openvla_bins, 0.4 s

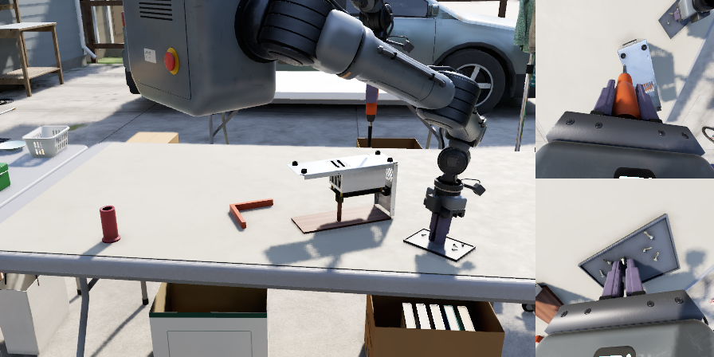R 430 150 1342, -10 95 31, 40 32 -86, 11. L 281 -222 1434, 2 94 35, -22 35 -91, 35. Base. Camera 642, -2 -93 -36

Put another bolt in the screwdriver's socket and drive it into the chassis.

127 128 128 128 128 128 5 128 128 128 128 128 128 67 128 128 128
